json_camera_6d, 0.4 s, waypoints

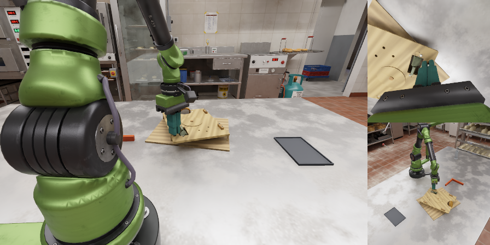R -31 24 554, 2 90 43, -69 32 -65, 5. Camera 314, -1 -90 -43
{"arm": {"position": [-0.031, 0.024, 0.554], "rotation": [0.721, 0.283, -0.633, -0.693, 0.322, -0.645], "gripper": 0.005}}

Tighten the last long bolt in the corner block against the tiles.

{"arm": {"position": [-0.031, 0.037, 0.557], "rotation": [0.721, 0.280, -0.634, -0.692, 0.317, -0.648], "gripper": 0.000}}
